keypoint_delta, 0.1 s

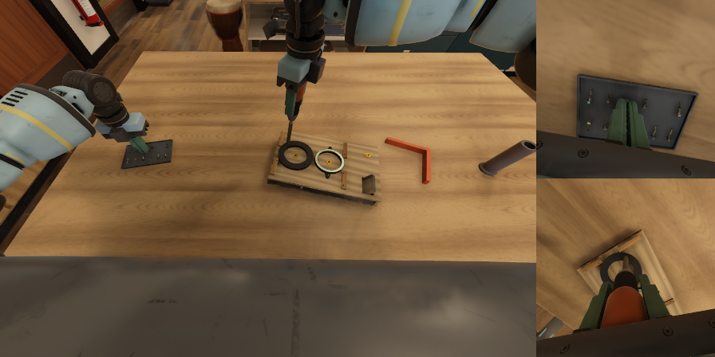R 63 301 390, -2 100 1, 51 0 86, 37. L -407 474 399, 0 100 0, 99 0 12, 2. Base. Camera 490, 0 86 51, 100 0 0

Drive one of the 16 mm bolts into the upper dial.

R500505500519500532481500469 L500501500496499500505499501 B500500500
